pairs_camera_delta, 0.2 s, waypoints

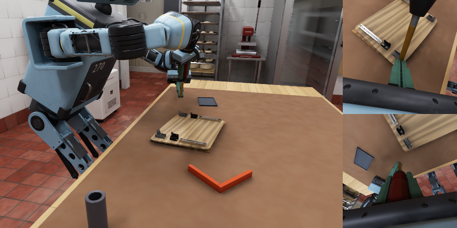R 51 -170 1086, -6 71 71, -66 51 -56, 30. L 43 -90 1183, 7 91 -40, -99 3 -12, 1. Base. Camera 426, 2 -94 -35

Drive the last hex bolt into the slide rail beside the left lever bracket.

R: position x=+0 y=+0 z=+0 rotation rx=+0.2 ry=-1.3 rz=-1.3 grip=-30 | L: position x=+0 y=+0 z=+0 rotation rx=-0.1 ry=-0.1 rz=+0.0 grip=-1 | base forward=+0 left=+0 turn_left=+0.0
